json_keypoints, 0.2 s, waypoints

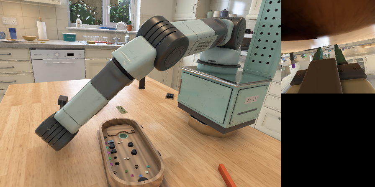R 579 -180 18, -7 -86 -50, 100 -8 0, 41. Camera 606 414 370, -47 -81 -35, -87 48 7
{"arm": {"points": [587.4, -76.4, 77.8, 548.3, -177.7, 18.1, 609.4, -182.7, 18.2]}}

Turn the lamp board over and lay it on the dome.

{"arm": {"points": [585.4, -76.8, 90.0, 548.1, -178.3, 30.2, 606.4, -183.3, 30.9]}}
